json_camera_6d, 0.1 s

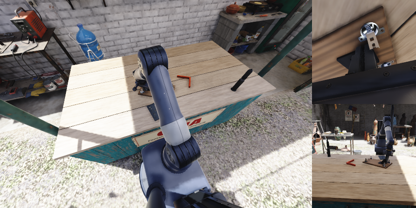R -93 -131 912, 11 31 94, -93 -30 20, 6. Base. Camera 1469, 0 -57 -82
{"arm": {"position": [-0.093, -0.131, 0.912], "rotation": [-0.348, 0.900, -0.261, -0.931, -0.301, 0.204], "gripper": 0.006}, "base": [0.000, 0.000, 0.000]}

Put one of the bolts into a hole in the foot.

{"arm": {"position": [-0.093, -0.129, 0.913], "rotation": [-0.348, 0.900, -0.262, -0.931, -0.300, 0.205], "gripper": 0.021}, "base": [0.000, 0.000, 0.000]}
